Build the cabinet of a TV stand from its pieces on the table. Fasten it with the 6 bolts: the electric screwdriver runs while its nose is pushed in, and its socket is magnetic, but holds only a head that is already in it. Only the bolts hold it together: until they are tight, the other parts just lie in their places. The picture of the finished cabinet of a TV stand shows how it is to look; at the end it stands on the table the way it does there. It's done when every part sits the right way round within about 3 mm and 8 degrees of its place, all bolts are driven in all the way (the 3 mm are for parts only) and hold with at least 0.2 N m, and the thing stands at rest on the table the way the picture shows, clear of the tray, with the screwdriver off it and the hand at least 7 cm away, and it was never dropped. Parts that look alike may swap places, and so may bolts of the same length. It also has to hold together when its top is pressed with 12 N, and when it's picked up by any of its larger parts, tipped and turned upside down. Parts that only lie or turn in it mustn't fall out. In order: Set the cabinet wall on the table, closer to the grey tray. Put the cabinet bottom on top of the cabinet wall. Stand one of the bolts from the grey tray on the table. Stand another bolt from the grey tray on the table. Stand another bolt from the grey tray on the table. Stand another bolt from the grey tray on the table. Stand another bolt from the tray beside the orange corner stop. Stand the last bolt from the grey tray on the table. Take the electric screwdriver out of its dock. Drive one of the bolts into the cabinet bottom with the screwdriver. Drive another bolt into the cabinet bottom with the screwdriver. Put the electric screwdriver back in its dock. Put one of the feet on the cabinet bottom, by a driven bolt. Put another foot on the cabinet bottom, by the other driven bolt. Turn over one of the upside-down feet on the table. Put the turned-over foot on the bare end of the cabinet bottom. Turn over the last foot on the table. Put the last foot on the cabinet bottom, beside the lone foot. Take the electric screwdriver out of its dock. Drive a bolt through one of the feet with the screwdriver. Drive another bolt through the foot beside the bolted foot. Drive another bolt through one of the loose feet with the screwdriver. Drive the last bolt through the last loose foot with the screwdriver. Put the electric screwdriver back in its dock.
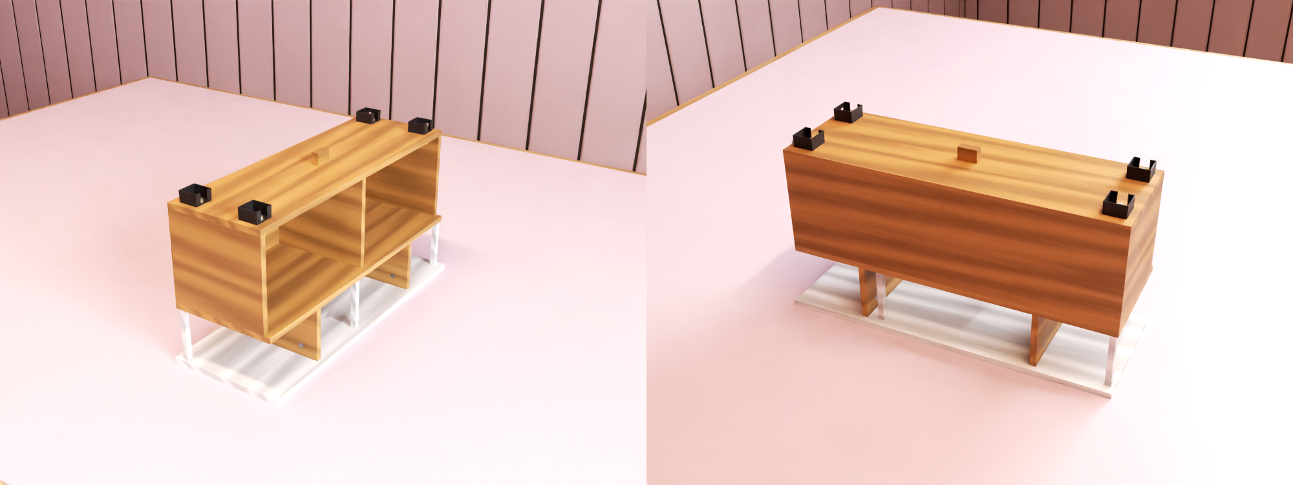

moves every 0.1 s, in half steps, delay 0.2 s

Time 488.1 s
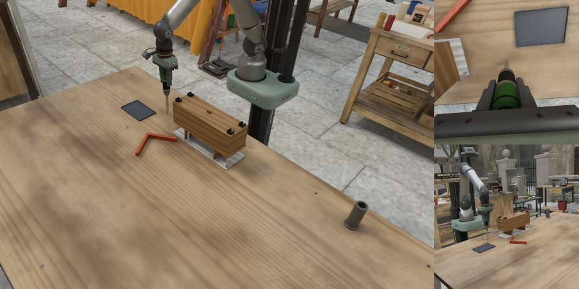C540 R453674557499600500427499568033e512567605

hold
hold
hold
hold
hold
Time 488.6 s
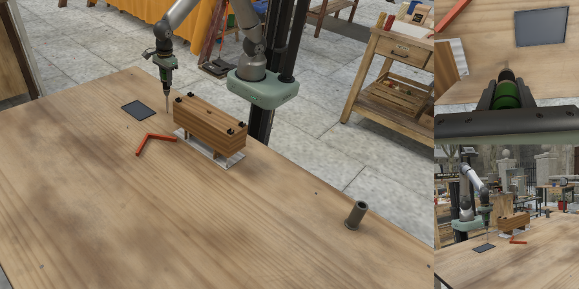C540 R453674557499600500427499568033e512567605

hold
hold
hold
hold
R500496500
R500490500
